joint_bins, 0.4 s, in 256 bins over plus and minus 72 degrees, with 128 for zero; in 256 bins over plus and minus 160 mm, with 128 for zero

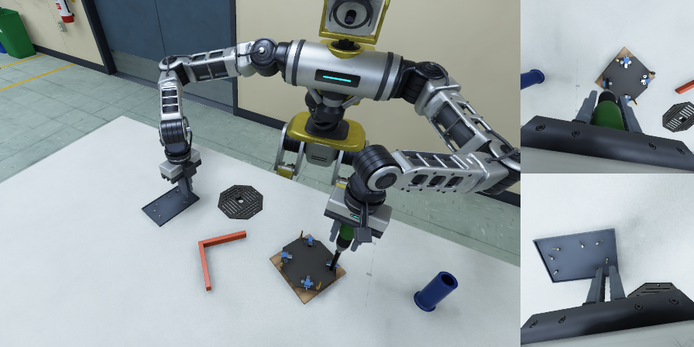R joints 39 75 -52 111 -104 82 140, 371 -358 44, 1 3 -100, -96 28 0, 9. L joints 80 28 -75 92 -99 100 51, 475 106 157, 2 -1 -100, -17 -99 0, 36. Torso joints 361. Base. Camera 856 24 658, -70 -21 -68, -32 95 4

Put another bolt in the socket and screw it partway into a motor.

125 126 126 124 125 124 128 22 128 128 128 128 128 128 128 61 128 128 128 128
